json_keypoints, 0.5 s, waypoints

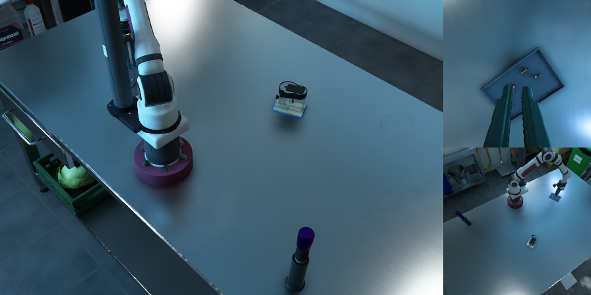R 184 389 58, -2 -4 -100, -95 30 0, 11. Camera -563 -808 1102, 48 49 -73, 72 -70 1
{"arm": {"points": [185.6, 394.1, 178.1, 198.6, 384.7, 58.2, 168.8, 394.2, 58.3]}}

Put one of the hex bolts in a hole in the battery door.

{"arm": {"points": [189.5, 390.5, 146.8, 205.0, 387.3, 26.8, 174.3, 393.0, 26.7]}}
